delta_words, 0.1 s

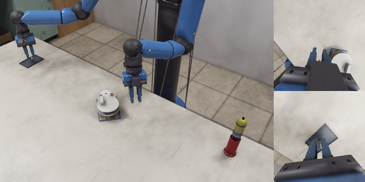R -602 769 1223, 1 100 0, -93 1 -37, 19. L -2 716 794, 6 96 -26, -98 0 -20, 22. Base. Camera 818, 0 65 76, 100 0 0

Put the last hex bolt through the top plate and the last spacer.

R left 1 down 3 tipaway 0 B500500500
